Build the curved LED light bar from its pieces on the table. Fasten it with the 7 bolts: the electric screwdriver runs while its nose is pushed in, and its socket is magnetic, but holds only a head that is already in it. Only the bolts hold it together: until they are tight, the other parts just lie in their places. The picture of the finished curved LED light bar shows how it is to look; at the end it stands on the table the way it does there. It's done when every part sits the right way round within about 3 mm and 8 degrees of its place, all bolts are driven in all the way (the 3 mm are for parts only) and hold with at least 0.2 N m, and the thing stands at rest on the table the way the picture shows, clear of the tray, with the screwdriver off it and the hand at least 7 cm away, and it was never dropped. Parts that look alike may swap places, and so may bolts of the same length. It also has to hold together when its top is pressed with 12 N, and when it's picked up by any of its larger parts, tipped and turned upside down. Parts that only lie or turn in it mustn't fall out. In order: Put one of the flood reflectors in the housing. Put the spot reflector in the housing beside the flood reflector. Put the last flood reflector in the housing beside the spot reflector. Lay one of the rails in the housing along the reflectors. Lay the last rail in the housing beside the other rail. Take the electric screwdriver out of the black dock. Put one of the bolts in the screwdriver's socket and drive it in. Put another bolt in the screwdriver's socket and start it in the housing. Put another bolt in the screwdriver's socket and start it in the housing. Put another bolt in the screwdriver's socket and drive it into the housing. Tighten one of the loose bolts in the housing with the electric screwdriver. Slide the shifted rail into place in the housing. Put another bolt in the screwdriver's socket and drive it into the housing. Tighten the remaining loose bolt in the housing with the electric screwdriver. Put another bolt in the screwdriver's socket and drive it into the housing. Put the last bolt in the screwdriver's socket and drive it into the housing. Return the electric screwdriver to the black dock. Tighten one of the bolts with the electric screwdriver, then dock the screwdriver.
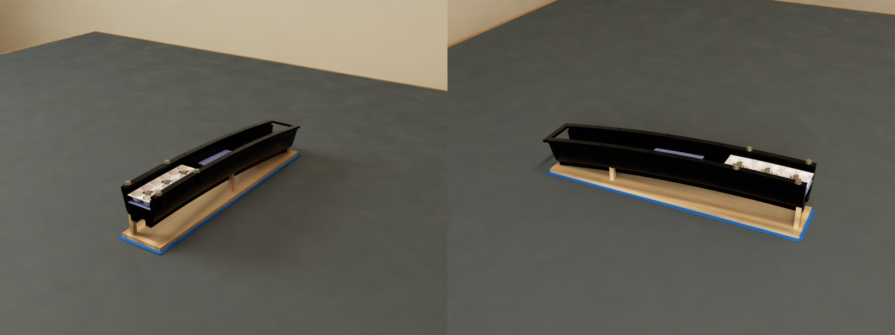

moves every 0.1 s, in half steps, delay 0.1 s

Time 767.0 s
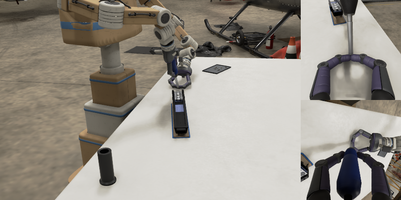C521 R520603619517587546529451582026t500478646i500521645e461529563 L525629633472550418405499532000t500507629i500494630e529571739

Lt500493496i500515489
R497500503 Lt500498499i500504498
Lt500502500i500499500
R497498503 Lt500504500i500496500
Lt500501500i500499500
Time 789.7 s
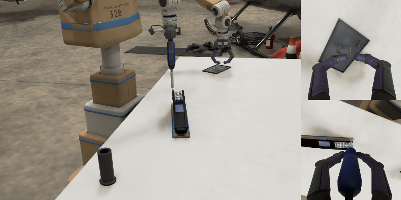C521 R516582587500600497504503600026t500478646i500520646e466493573 L592623705499600500599501486016t500516630i500484631e553525733

R496492498
hold
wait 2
R496498498
R498500499
R497500501
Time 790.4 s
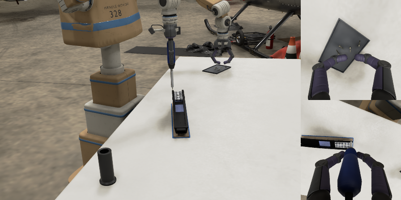C521 R516581587500600497504503600026t500478646i500520646e466493573 L593623705499600500599501486016t500516630i500484631e553525733

R497500501
hold
R496498500
R495498502
R496500500
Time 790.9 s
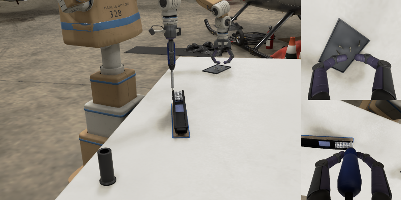C521 R516582587500600497504503600026t500478646i500520646e466493573 L592623705499600500599501486016t500516630i500484631e553525733

R497500501
R498500499
R496500500
hold
R496498500
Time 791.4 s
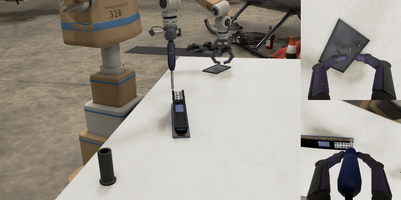C521 R516583587500600497504503600026t500478646i500520646e466494573 L593623705499600500599501486016t500516630i500484631e553525733

hold
R497498501
R497500501
hold
R496496500
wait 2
R498496499
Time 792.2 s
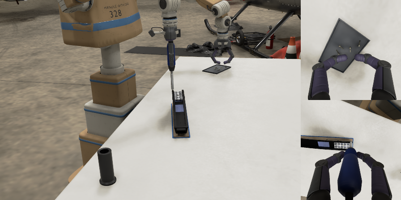C521 R516583587500600497504503600026t500478646i500520646e466494573 L593623705499600500599501486016t500516630i500484631e553525733

hold
hold
hold
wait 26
R496494500
R496492500
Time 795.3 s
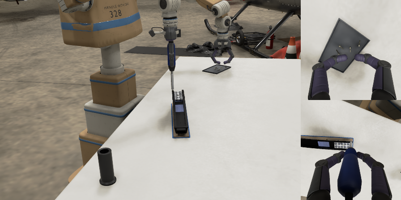C521 R516583587500600497504503600026t500478646i500520646e466494573 L592623705499600500599501486016t500516630i500484631e553525733

hold
R496494498
hold
R498496499
R497498501
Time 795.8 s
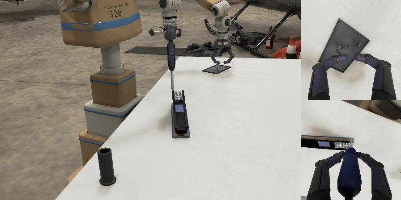C521 R516583587500600497504503600026t500478646i500520646e466494573 L592623705499600500599501486016t500516630i500484631e553525733

R497500501
hold
R496500498
hold
R496496500
hold
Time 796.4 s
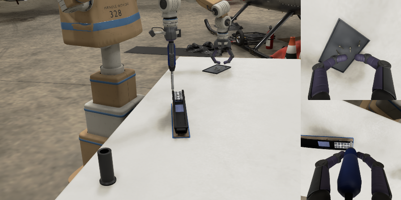C521 R516583587500600497504503600026t500478646i500520646e467495573 L592623705499600500599501486016t500516630i500484631e553525733

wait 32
R497494501
hold
hold
R496494498
hold
R496496498
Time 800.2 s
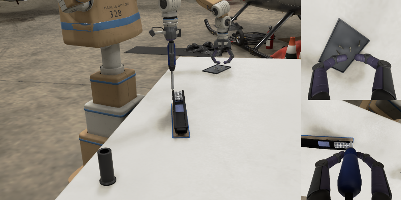C521 R516583587500600497504503600026t500478646i500520646e467494573 L592623705499600500599501486016t500516630i500484631e553525733

R496498500
R496500500
R497500501
hold
hold
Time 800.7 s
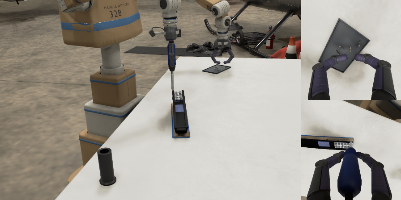C521 R516583587500600497504503600026t500478646i500520646e467495573 L593623705499600500599501486016t500516630i500484631e553525733

R496500500
R496502500
R496496500
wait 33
R498498499
R498500499
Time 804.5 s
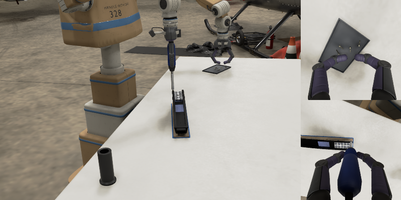C521 R516584587500600497504503600026t500478646i500520646e467495573 L592623705499600500599501486016t500516630i500484631e553525733

R496502500
R496504500
R496506500
R496506500
R496506500
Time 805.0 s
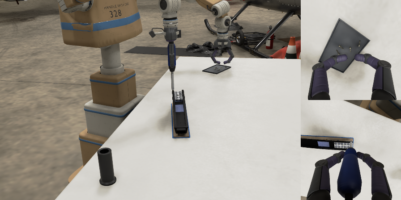C521 R516584587500600497504503600026t500478646i500520646e467495573 L592623705499600500599501486016t500516630i500484631e553525733

R496506500
hold
hold
hold
hold
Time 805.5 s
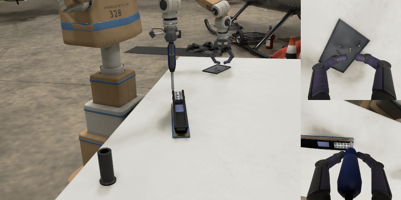C521 R516585587500600497504503600026t500478646i500520646e467495573 L592623705499600500599501486016t500516630i500484631e553525733

hold
R496504498
hold
R496504500
hold
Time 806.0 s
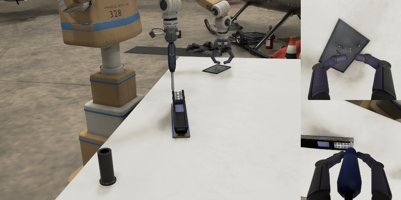C521 R517585587500600497504503600026t500478646i500520646e467495573 L592623705499600500599501486016t500516630i500484631e553525733

hold
R494504499
hold
R496504500
hold
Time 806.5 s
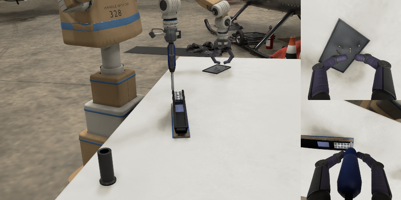C521 R516585587501600497504503600026t500478646i500520646e467496573 L592623705499600500599501486016t500516630i500484631e553525733

hold
hold
hold
hold
hold
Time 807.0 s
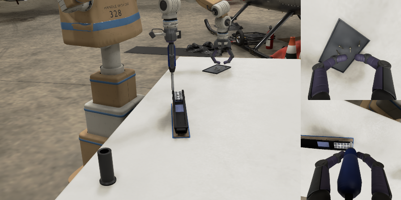C521 R516585587500600497504503600026t500478646i500520646e467496573 L592623705499600500599501486016t500516630i500484631e553525733

hold
hold
hold
hold
hold
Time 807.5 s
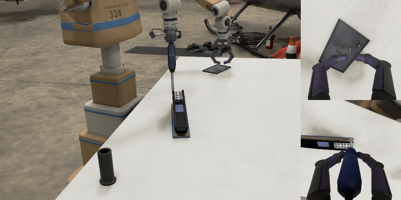C521 R516585587500600497504503600026t500478646i500520646e467496573 L592623705499600500599501486016t500516630i500484631e553525733

hold
hold
hold
hold
hold
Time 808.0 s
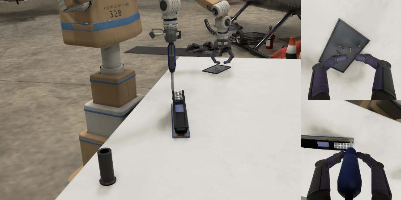C521 R516585587500600497504503600026t500478646i500520646e467496573 L592623705499600500599501486016t500516630i500484631e553525733

hold
hold
hold
hold
hold
hold
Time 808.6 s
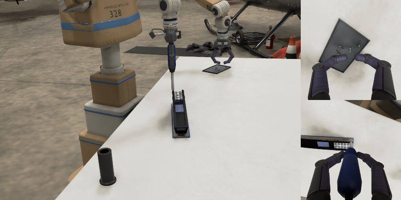C521 R516585587500600497504503600026t500478646i500520646e467496573 L592623705499600500599501486016t500516630i500484631e553525733

hold
hold
Ri500477490
hold
hold
hold
